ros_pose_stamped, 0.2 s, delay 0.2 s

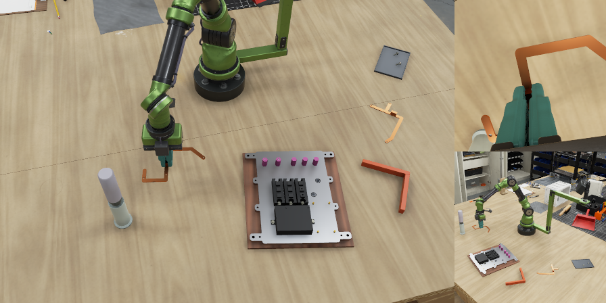R 342 -225 93, 0 0 -100, 21 98 0, 7. Camera 1047 -240 1033, -59 15 -79, 24 97 0
pose: {position: {x: 0.3419, y: -0.2252, z: 0.0930}, orientation: {x: 0.106, y: 0.994, z: -0.002, w: 0.001}}
gripper: {position: 0.0069}

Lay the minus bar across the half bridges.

pose: {position: {x: 0.3824, y: -0.1326, z: 0.0996}, orientation: {x: -0.133, y: 0.991, z: 0.002, w: -0.001}}
gripper: {position: 0.0000}
